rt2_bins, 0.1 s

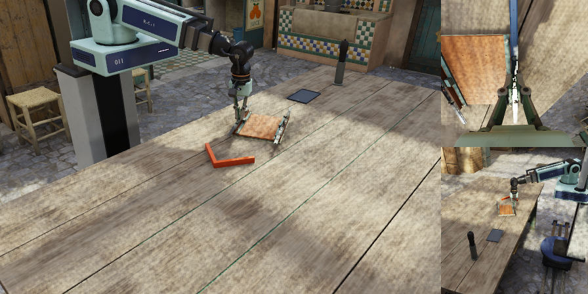R 512 181 53, 0 0 -100, -90 -43 0, 6. Base. Camera 1292 -750 610, -60 63 -50, 73 68 0

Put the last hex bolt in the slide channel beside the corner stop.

0 128 128 127 128 128 128 239 128 128 128
